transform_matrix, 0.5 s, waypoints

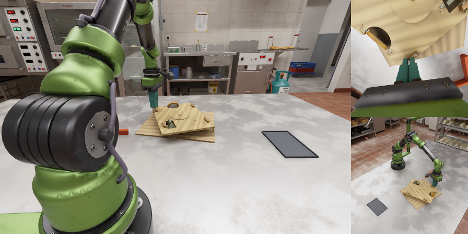R 503 -47 60, 0 0 -100, -94 35 0, 6. Camera -174 -122 314, 90 -2 -43, -3 -100 -1
matrix: -0.345 -0.939 -0.001 0.503 -0.939 0.345 0.003 -0.047 -0.002 0.002 -1.000 0.060; gripper: 0.006

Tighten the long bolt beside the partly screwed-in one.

matrix: -0.900 -0.435 0.002 0.507 -0.435 0.900 -0.003 -0.049 0.000 -0.003 -1.000 0.060
